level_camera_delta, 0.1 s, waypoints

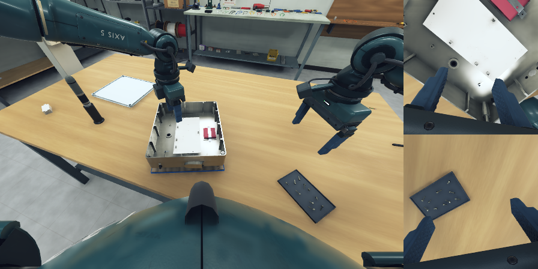R 298 298 270, 0 100 0, -18 0 98, 102. L -95 326 395, 0 100 1, 51 0 -86, 60. Base. Head 0 48. Camera 495, 0 74 67, 100 0 0

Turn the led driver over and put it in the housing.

R499499500500500500500 L405512486499459500497 B500500500 E502500
